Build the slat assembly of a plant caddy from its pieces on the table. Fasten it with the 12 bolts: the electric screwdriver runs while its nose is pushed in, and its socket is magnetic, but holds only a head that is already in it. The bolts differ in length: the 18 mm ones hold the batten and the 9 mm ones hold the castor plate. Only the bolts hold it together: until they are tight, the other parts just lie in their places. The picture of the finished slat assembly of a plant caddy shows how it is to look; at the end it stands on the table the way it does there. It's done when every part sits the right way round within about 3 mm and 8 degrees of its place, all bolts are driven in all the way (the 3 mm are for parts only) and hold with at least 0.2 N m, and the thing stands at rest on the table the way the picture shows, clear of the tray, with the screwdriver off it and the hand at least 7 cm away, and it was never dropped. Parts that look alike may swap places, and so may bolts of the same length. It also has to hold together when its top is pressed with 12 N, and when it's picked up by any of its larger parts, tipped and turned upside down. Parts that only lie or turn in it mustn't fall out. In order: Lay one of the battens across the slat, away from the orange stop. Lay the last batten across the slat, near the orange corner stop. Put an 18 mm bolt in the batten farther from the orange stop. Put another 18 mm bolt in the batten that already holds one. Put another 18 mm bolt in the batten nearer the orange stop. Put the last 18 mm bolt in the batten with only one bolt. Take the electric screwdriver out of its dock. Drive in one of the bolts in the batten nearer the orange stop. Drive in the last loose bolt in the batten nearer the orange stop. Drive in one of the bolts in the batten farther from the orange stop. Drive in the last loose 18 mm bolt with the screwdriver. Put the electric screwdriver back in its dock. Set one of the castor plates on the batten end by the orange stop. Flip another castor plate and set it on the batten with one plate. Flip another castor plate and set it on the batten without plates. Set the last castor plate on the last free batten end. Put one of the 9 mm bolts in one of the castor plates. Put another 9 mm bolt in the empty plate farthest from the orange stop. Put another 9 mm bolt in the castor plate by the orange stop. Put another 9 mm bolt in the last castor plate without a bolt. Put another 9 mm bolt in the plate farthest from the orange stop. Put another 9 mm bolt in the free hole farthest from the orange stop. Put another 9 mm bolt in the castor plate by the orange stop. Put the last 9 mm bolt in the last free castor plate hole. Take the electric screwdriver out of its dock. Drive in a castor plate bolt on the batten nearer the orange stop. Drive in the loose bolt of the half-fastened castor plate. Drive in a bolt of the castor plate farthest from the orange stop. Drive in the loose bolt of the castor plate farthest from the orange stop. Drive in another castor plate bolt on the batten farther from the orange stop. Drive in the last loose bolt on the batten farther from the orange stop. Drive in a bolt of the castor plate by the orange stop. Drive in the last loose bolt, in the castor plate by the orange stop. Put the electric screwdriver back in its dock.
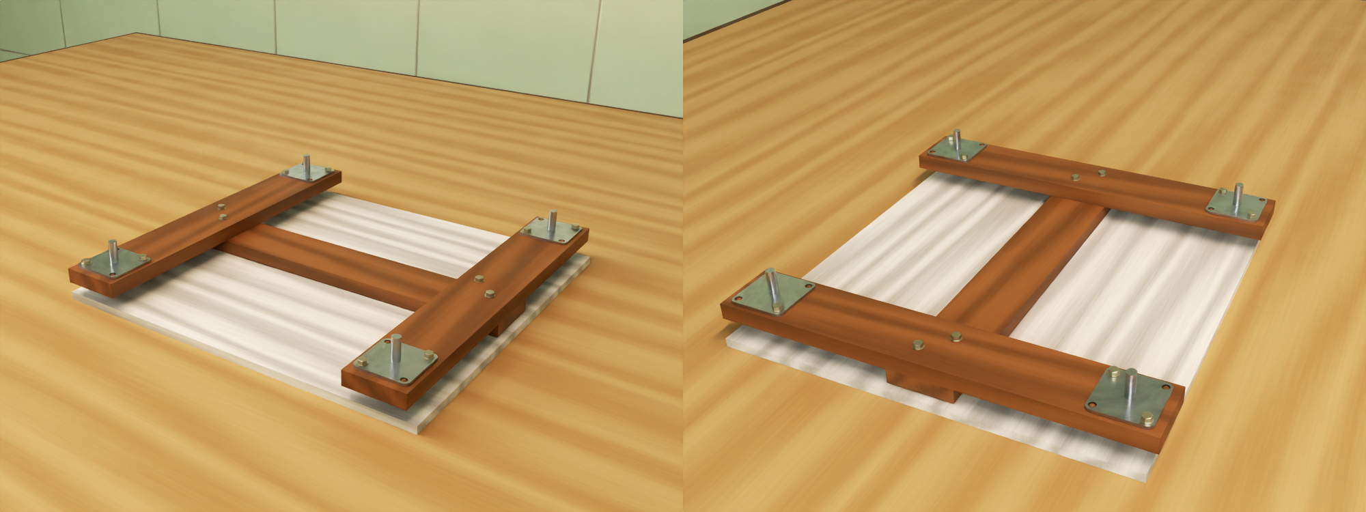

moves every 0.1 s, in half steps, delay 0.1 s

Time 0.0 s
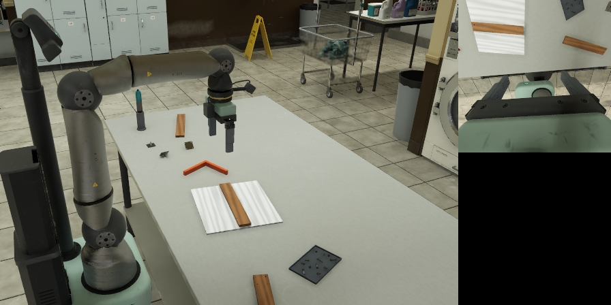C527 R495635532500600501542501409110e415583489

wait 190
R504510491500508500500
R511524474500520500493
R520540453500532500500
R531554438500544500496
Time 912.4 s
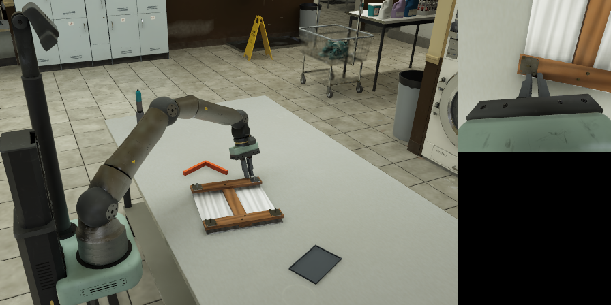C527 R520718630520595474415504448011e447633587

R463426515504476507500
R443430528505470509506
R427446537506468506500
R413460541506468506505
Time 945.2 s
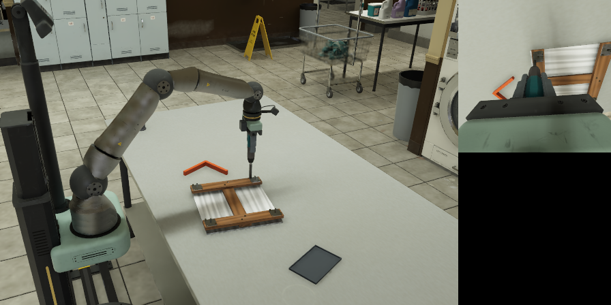C527 R522688628500600501525501403027e444609586

R500512500
hold
hold
hold
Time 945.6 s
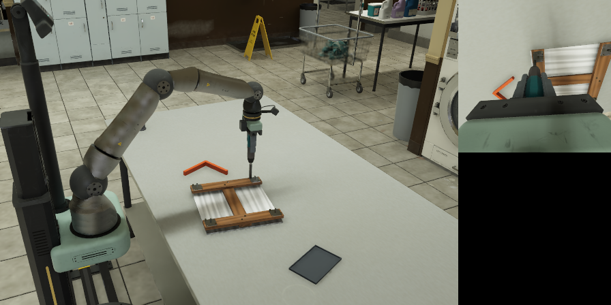C527 R522688628500600501525501403027e444609586

hold
hold
hold
hold
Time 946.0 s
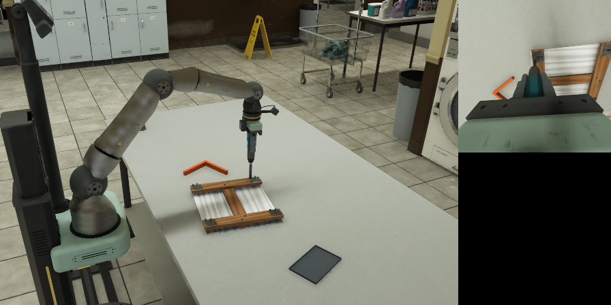C527 R522688628500600501525501403027e444609586

hold
hold
hold
hold
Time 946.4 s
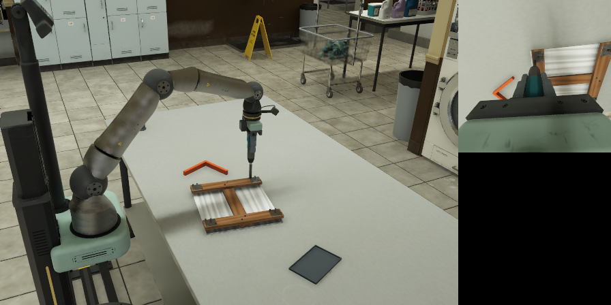C527 R522688628500600501525501403027e444609586

hold
hold
Re510502490
hold
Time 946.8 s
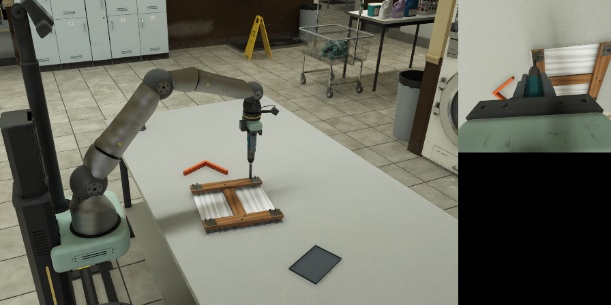C527 R522688628500600501525501403027e444609586

hold
hold
hold
hold
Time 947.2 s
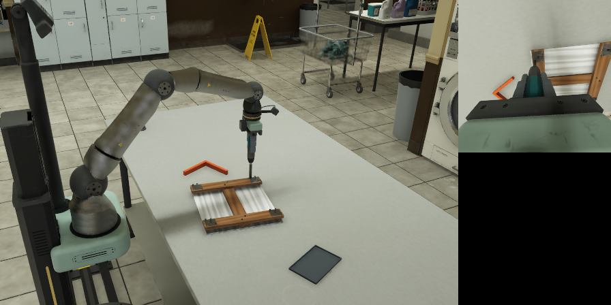C527 R522688628500600501525501403027e445609584

hold
hold
hold
hold
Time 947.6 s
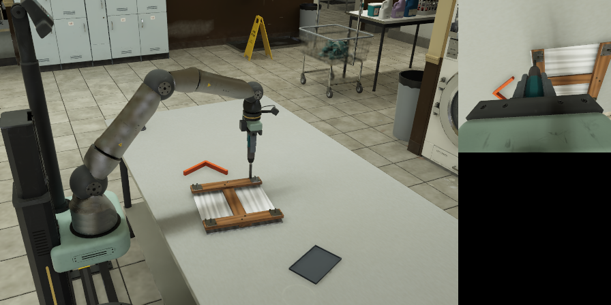C527 R522688628500600501525501403027e445609584

hold
hold
hold
hold
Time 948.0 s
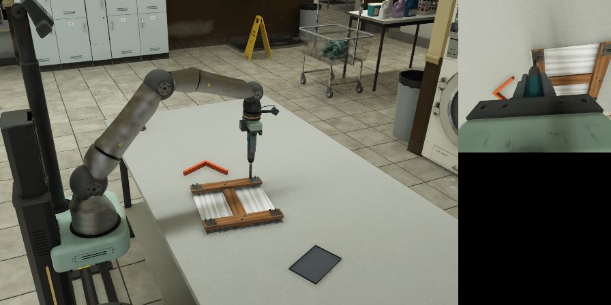C527 R522688628500600501525501403027e445609584

hold
hold
hold
hold
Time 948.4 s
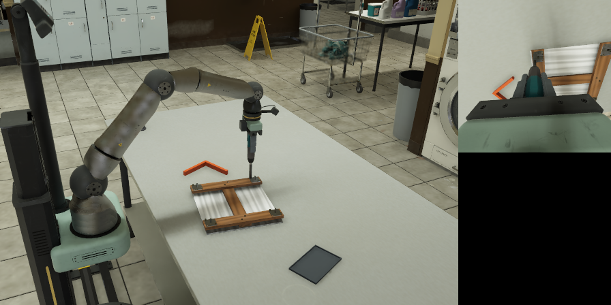C527 R522688628500600501525501403027e445609584

hold
hold
hold
hold
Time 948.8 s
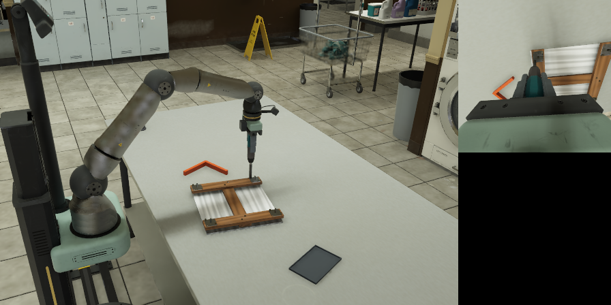C527 R522688628500600501525501403027e445609584

hold
hold
hold
hold
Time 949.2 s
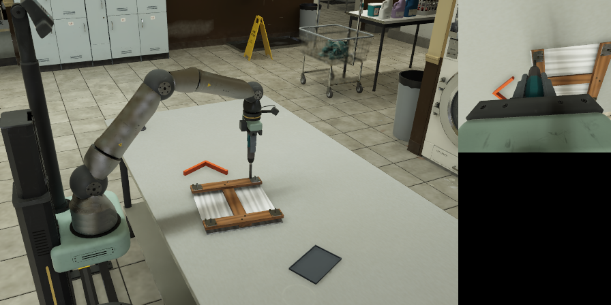C527 R522688628500600501525501403027e445609584

hold
hold
hold
hold
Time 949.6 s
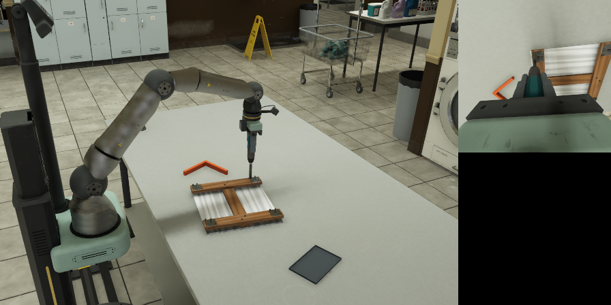C527 R522688628500600501525501403027e445609584

hold
hold
hold
hold
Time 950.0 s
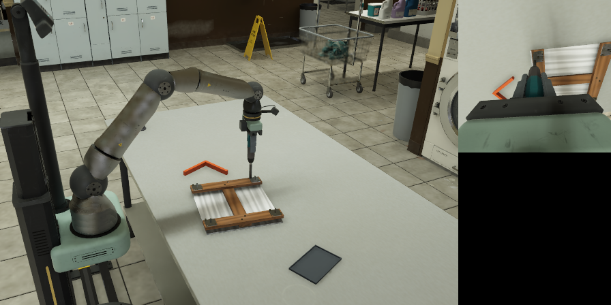C527 R522688628500600501525501403027e445609584

hold
hold
hold
hold
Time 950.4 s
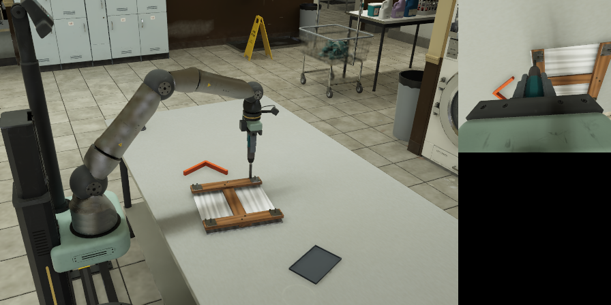C527 R522688628500600501525501403027e445609584

R500510500
R501506497501500502500
R502504495505500502500
R505502484514500504500
